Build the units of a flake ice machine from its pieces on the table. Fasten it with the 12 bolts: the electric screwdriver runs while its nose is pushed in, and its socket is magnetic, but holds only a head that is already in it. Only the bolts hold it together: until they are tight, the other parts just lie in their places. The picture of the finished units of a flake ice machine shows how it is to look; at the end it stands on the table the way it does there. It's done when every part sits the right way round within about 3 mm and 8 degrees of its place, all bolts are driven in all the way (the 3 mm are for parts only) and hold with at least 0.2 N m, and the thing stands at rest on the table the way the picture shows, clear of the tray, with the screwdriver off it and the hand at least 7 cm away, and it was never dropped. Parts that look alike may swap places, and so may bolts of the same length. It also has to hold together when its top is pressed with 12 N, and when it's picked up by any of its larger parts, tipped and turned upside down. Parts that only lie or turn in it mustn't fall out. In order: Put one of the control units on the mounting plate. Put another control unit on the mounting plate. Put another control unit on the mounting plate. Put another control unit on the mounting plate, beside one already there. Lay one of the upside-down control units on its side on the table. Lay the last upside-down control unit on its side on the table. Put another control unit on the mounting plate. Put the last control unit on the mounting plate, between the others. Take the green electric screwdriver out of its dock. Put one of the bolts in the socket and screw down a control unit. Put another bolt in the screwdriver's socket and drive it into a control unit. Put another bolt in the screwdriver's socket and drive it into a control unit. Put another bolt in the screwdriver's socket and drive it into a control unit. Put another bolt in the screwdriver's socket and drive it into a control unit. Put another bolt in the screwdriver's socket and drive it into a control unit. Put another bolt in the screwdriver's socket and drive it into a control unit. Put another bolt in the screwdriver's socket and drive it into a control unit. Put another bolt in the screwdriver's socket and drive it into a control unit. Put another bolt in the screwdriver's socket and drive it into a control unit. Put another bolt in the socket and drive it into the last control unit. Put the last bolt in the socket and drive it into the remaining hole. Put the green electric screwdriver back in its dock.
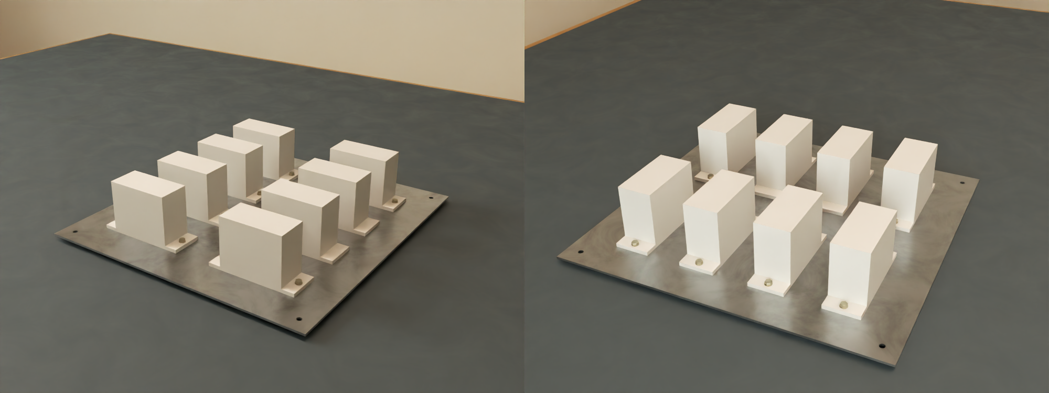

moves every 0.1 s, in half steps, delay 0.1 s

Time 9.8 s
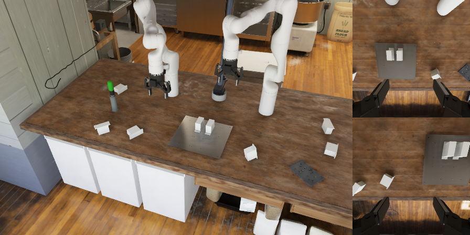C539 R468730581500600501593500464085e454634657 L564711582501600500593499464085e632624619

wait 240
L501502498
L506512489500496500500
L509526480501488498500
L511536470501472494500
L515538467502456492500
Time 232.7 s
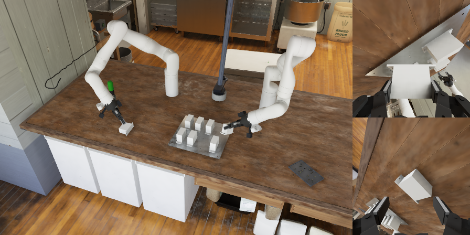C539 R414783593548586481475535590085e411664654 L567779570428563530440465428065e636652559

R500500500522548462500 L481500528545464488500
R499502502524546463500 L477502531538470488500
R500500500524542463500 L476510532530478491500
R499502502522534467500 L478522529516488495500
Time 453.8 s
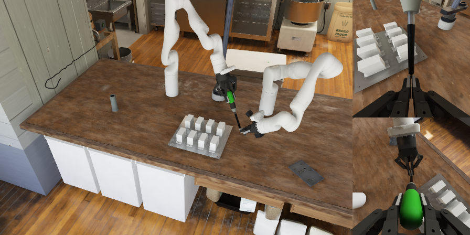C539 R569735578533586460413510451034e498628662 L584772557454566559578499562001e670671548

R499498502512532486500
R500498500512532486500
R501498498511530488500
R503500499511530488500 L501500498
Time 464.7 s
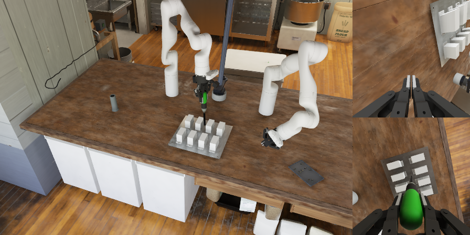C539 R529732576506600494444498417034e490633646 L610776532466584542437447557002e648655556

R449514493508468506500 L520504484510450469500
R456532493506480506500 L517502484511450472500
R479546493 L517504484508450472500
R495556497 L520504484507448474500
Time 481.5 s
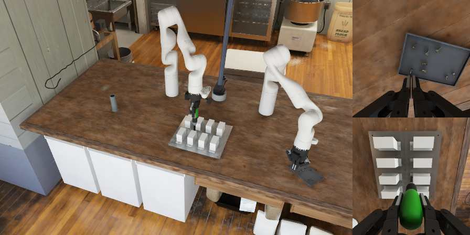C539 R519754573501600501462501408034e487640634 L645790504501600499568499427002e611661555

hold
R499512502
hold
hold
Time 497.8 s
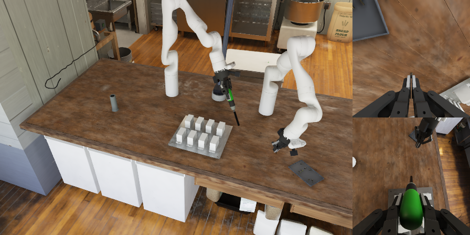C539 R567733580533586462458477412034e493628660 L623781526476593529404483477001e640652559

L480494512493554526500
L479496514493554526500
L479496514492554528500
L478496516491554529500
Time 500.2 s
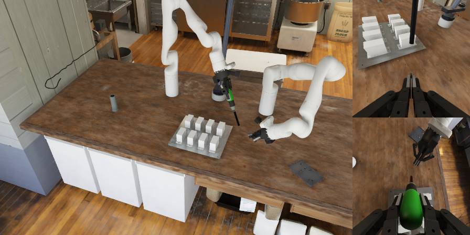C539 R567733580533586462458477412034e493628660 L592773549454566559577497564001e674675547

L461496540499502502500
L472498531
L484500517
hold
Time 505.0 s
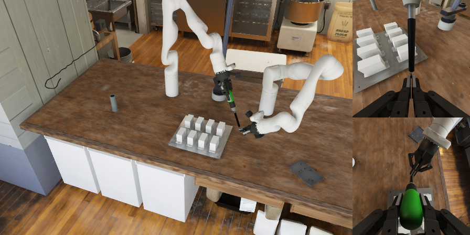C539 R568734578533586462458477412034e494628658 L584772557454566560578499562001e671673548

R503508495501502498500
R502504496503512495500
R503502499507522490500
R500502500509528487500
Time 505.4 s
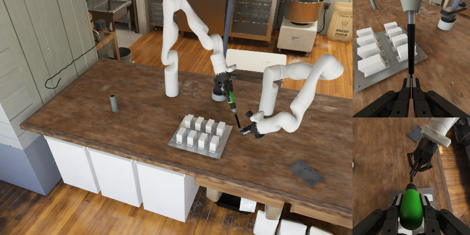C539 R568735578532586462451481415034e495629658 L584772556454566559578499562001e671673548

R500500500510530485500
R501498503510532485500
R502498501510532485500
R500500500510532485500
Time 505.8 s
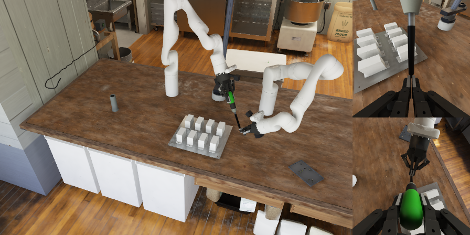C539 R569735578532586461431493428034e496628659 L584772556454566560578499562001e671673548

R500500500512532486500
R500500500512532486500
R500500500510530485500
R500500500510530485500
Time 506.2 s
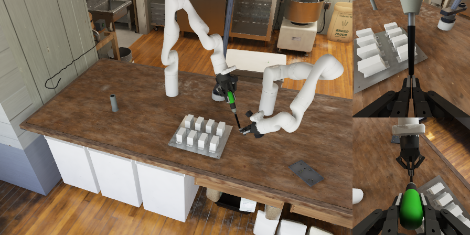C539 R569735578532586460416506445034e497628660 L584772556454566560578499562001e671673548

R502498501511532488500
R502498501511532488500
R500500500510530485500
R499500497512530486500
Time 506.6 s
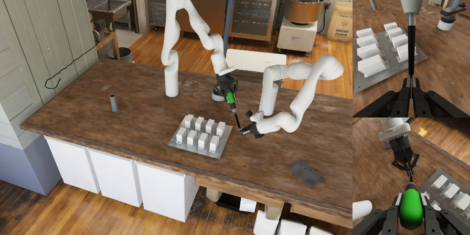C539 R569735578532586460408519467034e499628661 L584772556454566560578499562001e671673548

R503498499511532488500
R502500501510532485500
R500500500510532485500
R501498498512530486500
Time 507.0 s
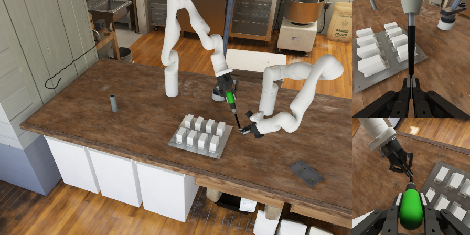C539 R570735578531586460405530491034e500628662 L584772556454566560578499562001e671673548

R501498498511530488500
R500500500510530485500
R500500500512532486500
R501498498512532486500
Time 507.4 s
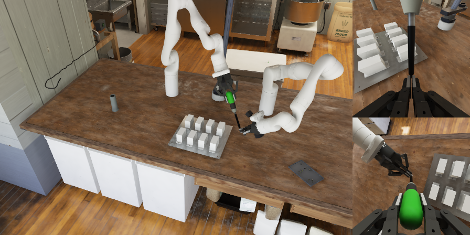C539 R570734577531587460409539515034e502628663 L584772556454566560578499562001e671673548

R502498501509530487500
R500500500506518492500
R500500500502506496500
hold
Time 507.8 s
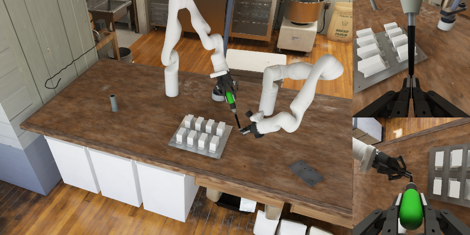C539 R570734577530587460415543529034e503628664 L584772557454566560578499562001e671673548

hold
hold
hold
hold
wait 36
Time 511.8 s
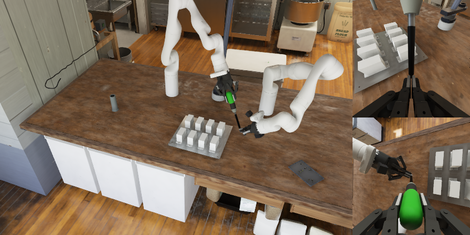C539 R570734577530587460415543529034e503628664 L584772556454566560578499562001e671673548

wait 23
L500500500500500500514
L500500500500500500505
hold
hold
R496490500 L506502494
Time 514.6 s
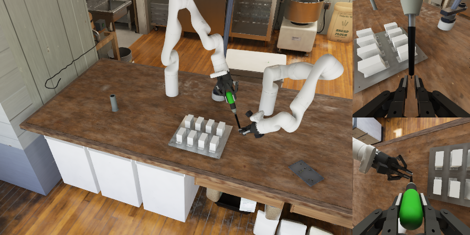C539 R570735577530587460415543529034e503628663 L584772557454566560578499562011e671673548

R487480502 L517502482
R477476497498496504500 L536502467
R465486481500486509500 L556504455499498497500
R458496469499476515500 L573508453500490487500
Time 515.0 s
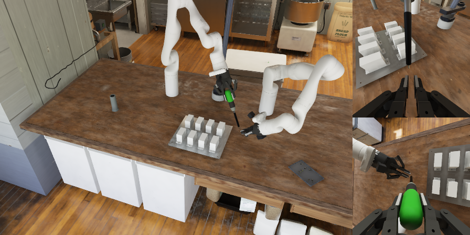C539 R567731577530587461413542527034e500627664 L589772552454566559578499562011e674674548

R457500466499468520500 L583512454502478471500
R465500472499462522500 L584512456501468460500
R463500471498458524500 L579512458498460453500
R464500474501456523500 L574512463496456452495
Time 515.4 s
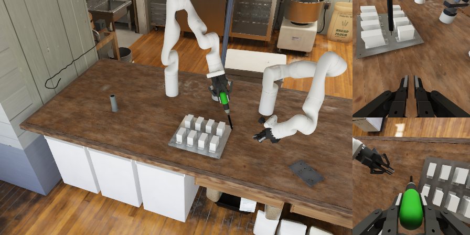C539 R559732570525591467404528504034e499630657 L606775542459575552564483575011e674666554

R464500474502456522500 L574510467495456454500
R467502473502456522500 L574510467494454456500
R465502472502454522500 L573508464493452458500
R467502473503454520500 L573510464491448461500
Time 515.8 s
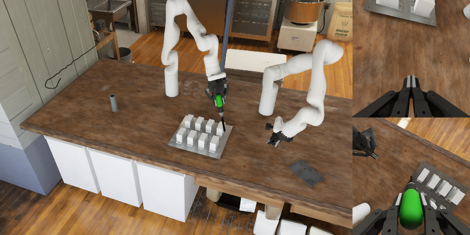C539 R551732565519595476405512473034e498633647 L621777535471588537528470591002e668655561

R464500470504454518500 L575510465488448462500
R465500468505452516500 L573508464485448465500
R464498470505452516500 L571506465484446466500
R465498472508452515500 L573506464482444470500
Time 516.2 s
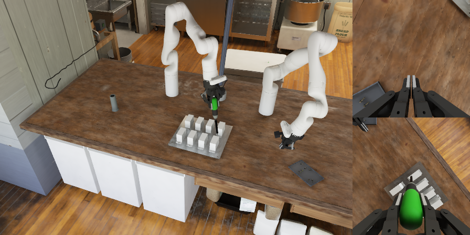C539 R543732560513598485419502442034e497639637 L636779527484596521484476596002e661647567

R465498472508454515500 L569508464480446474500
R465500472509454514500 L573512464481452476500
R465502472508454511500 L572518466484462483500
R463504471509458509500 L565526471488474489500
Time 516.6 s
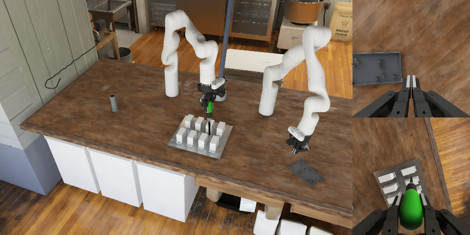C539 R535732554506600494443499418034e497646626 L651781520496600505447494585002e657645570

R459512467507468508500 L547538480
R466526471504478505500 L526540489
R480544482 L511534497
R491556495 L503520499
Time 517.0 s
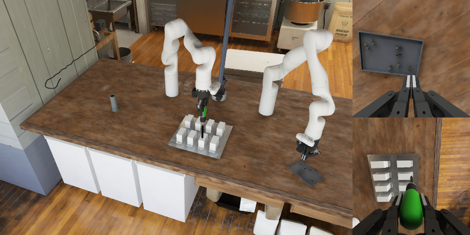C539 R527736548503600500462501408034e495653619 L660789516499600501440499580002e659649565

R498558499
R502548501 L500502500
R502534501
R501522503
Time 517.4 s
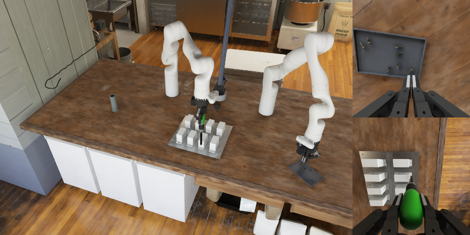C539 R526747548502600500462501408034e495654617 L660791516499600501440499580002e659649565

hold
hold
hold
hold
hold
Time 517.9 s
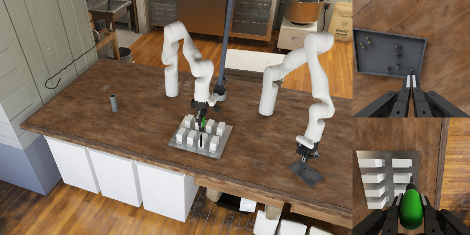C539 R526749548502600500462500408034e495654617 L660790516499600501440499580002e659649565

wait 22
R500500500
R499504502
R498506504
R498506504
R499504502
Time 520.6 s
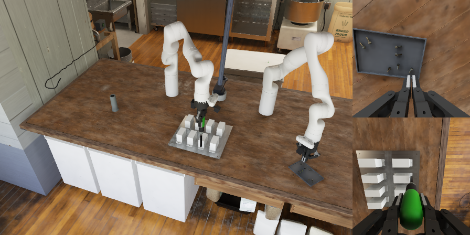C539 R526751549502600500462500408034e495654618 L660790516499600501440499580002e659649565

R500506500
R500506500502500501500
R498506499
R497504501
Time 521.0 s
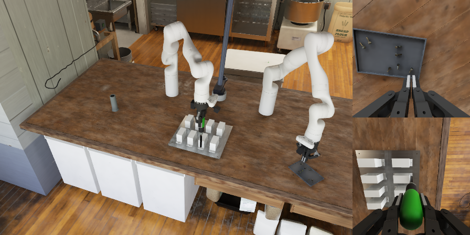C539 R526751548502600500462501408034e495654617 L660790516499600501440499580002e659649565

hold
R500504500
hold
R502502501
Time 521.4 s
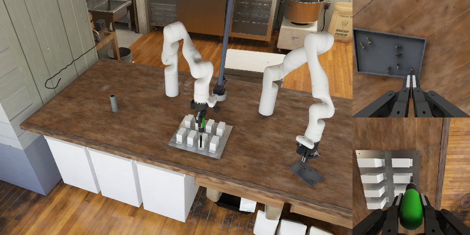C539 R526751548502600500462501408034e495654617 L660790516499600501440499580002e659649565

hold
R501500503
R500500504
hold
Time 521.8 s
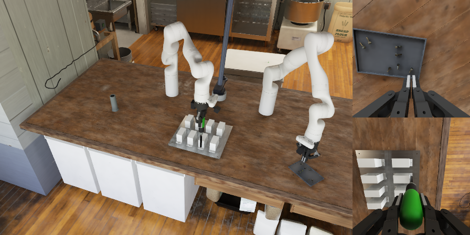C539 R526751549502600500462501408034e495654617 L660790516499600501440499580002e659649565

R497498501
hold
R496496498
R497500496
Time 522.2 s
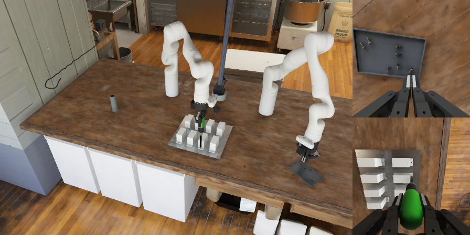C539 R526751549502600500462501408034e495654617 L660790516499600501440499580002e659649565

R500502496
R502502496
R504502497
R504500500
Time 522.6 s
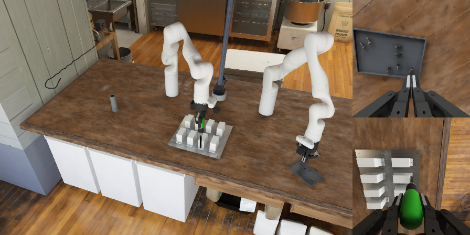C539 R526752548502600501462501408034e495655616 L660790516499600501440499580002e659649565

R505500503
R503500504
R500500504
R497502505
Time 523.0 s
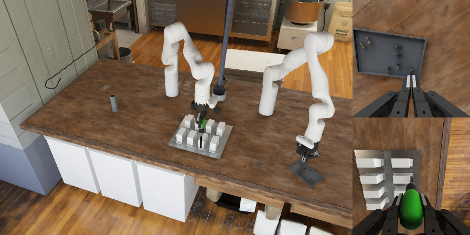C539 R526752549502600500462501408034e495654617 L660790516499600501440499580002e659649565

R495502504
R496502500
R495502497
R497502496
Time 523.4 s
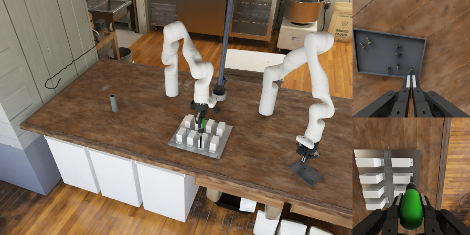C539 R526753549502600500462501408034e494654617 L660790516499600501440499580002e659649565

R501502498
R503502499
R502502501
hold
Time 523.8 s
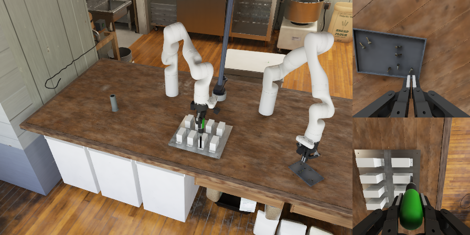C539 R526753549502600500462501408034e495655617 L660790516499600501440499580002e659649565

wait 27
R500504500
R502508501
hold
hold
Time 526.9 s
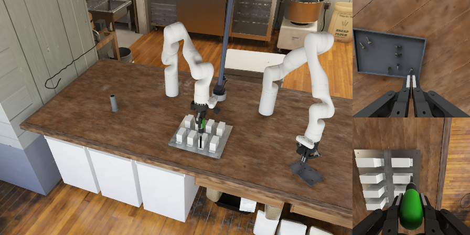C539 R526753549502600500462501408034e495655617 L660790516499600501440499580002e659649565

hold
hold
hold
R500508500
hold
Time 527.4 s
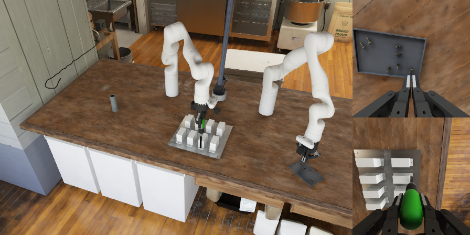C539 R526753549502600500462501408034e495655617 L660790516499600501440499580002e659649565

R500510500
hold
R499510502
R499510502
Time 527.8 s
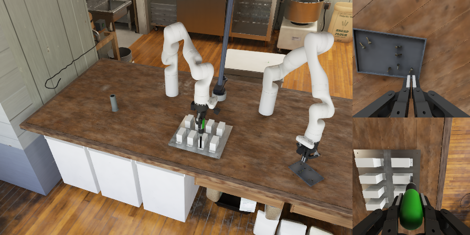C539 R526753549502600500462501408034e495655617 L660790516499600501440499580002e659649565

R500510500
R500512500
hold
hold
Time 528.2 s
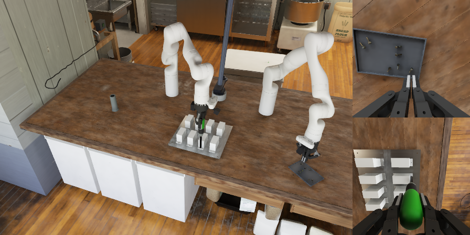C539 R526754549502600500462501408034e495655617 L660790516499600501440499580002e659649565

hold
hold
R502512501
hold
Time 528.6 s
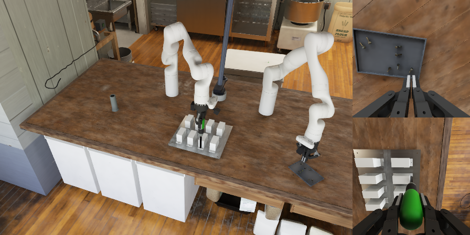C539 R526754549502600500462501408034e495655617 L660790516499600501440499580002e659649565

hold
R500512500
hold
hold
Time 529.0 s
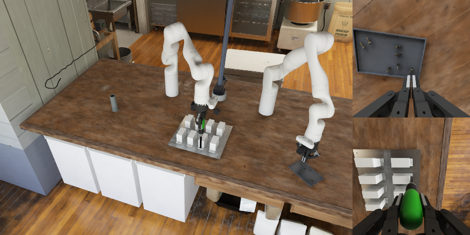C539 R526754549502600500462501408034e495655616 L660790516499600501440499580002e659649565

hold
hold
R499512502
hold
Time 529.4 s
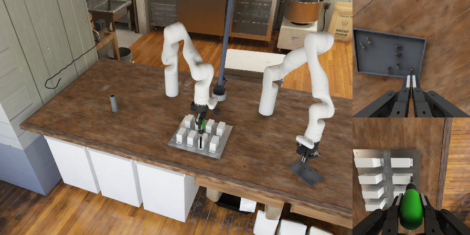C539 R526754549502600500462501408034e495655616 L660790516499600501440499580002e659649565

hold
hold
R500512500
hold
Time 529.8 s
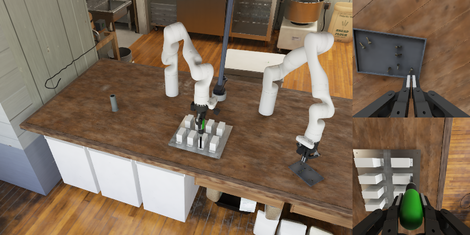C539 R526754549502600500462501408034e495655616 L660790516499600501440499580002e659649565

hold
hold
R502512501
hold
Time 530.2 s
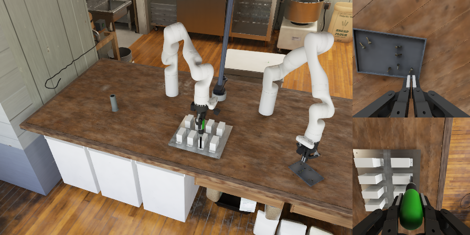C539 R526754549502600500462501408034e495655616 L660790516499600501440499580002e659649565

hold
R499512502
hold
hold
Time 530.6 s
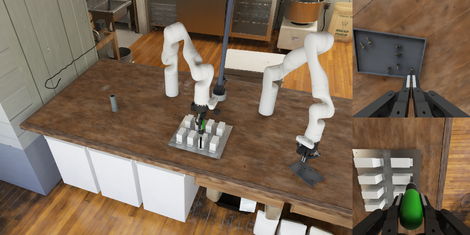C539 R526754549502600500462501408034e495655616 L660790516499600501440499580002e659649565

hold
hold
R500512500
hold
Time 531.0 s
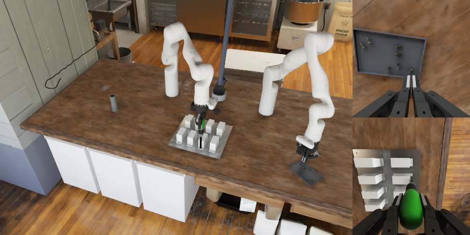C539 R526754549502600500462501408034e495655616 L660790516499600501440499580002e659649565

hold
hold
hold
hold
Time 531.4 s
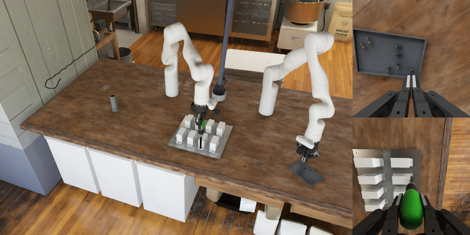C539 R526755549502600500462501408034e495655616 L660790516499600501440499580002e659649565

R499512502
hold
hold
R500512500 L500502500
